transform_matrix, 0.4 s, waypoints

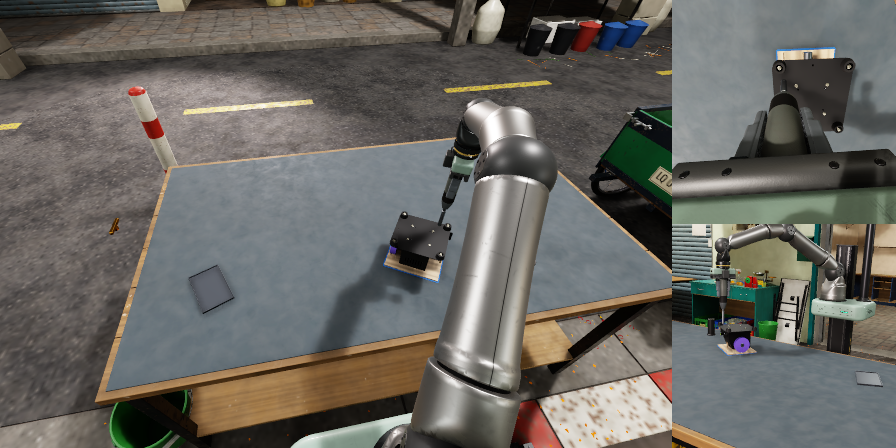R 640 -314 267, 2 3 -100, -87 50 0, 35. Base. Camera 12 135 841, 69 -13 -71, -18 -98 0
matrix: -0.498 -0.867 0.020 0.640 -0.866 0.499 0.029 -0.314 -0.035 -0.003 -0.999 0.267; gripper: 0.035
base: 0.000 0.000 0.000

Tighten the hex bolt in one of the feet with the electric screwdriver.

matrix: -0.498 -0.867 0.019 0.640 -0.866 0.499 0.029 -0.315 -0.035 -0.002 -0.999 0.259; gripper: 0.026
